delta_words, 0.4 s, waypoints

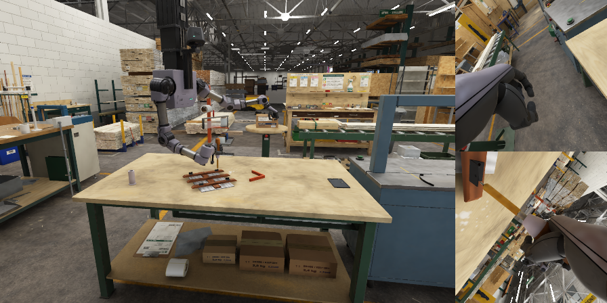R -15 456 1738, 88 9 46, -47 13 87, 0, tips 35 62 104, 21 37 68, 5 36 69, -11 31 64, -25 29 62. L 422 323 2323, 0 100 0, -99 0 -11, 1, tips 15 -35 108, 22 -58 110, 5 -43 74, -11 -40 66, -27 -37 59. Base. Camera 1384, 0 26 97, 100 0 0

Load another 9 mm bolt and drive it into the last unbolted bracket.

R left 1 down 5 away 1 tipaway 0t499503499i499509488m502510490r501512488l499511484 L right 0t501500500i500500500m500500500r500500500l500500501
